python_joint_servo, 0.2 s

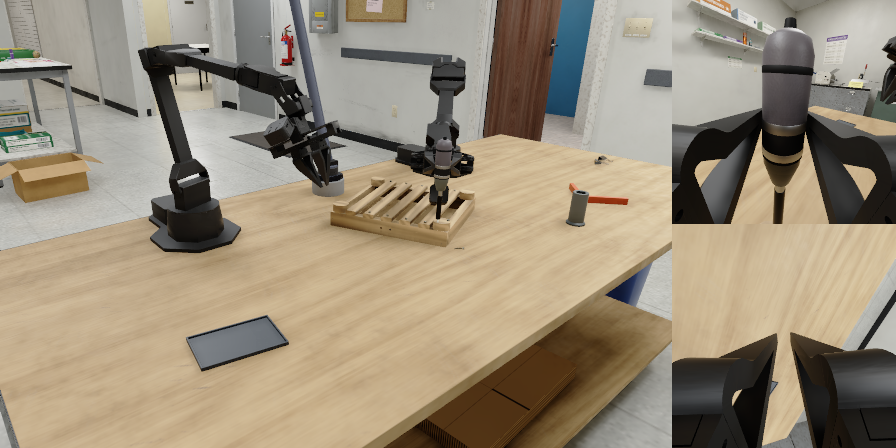R joints 21 -14 114 0 55 82, 402 -339 198, 40 15 -90, 78 46 42, 12. L joints 52 35 91 3 -42 -2, 477 -50 192, 64 -76 12, -77 -64 1, 35. Camera 1199 -961 512, -71 59 -37, 64 77 0
right.servo_j([0.367, -0.248, 1.989, -0.003, 0.961, 1.425])
right.gripper.move(0.012)
left.servo_j([0.904, 0.604, 1.581, 0.044, -0.735, -0.031])
left.gripper.move(0.035)

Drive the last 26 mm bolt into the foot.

left.servo_j([0.903, 0.609, 1.581, 0.032, -0.744, -0.027])
left.gripper.move(0.025)
